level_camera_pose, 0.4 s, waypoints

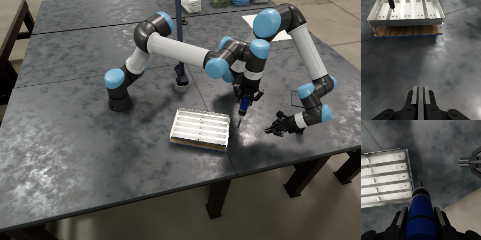R 304 778 820, 0 100 0, 94 0 -33, 38. L 482 1003 830, -70 69 20, 27 0 96, 7. Camera 1076, 0 74 67, 100 0 0
R576694455500600500594500467038 L621751457430569520527500596007

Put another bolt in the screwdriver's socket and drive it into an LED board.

R559699455499600499596500472000 L639750474451586515525498597009
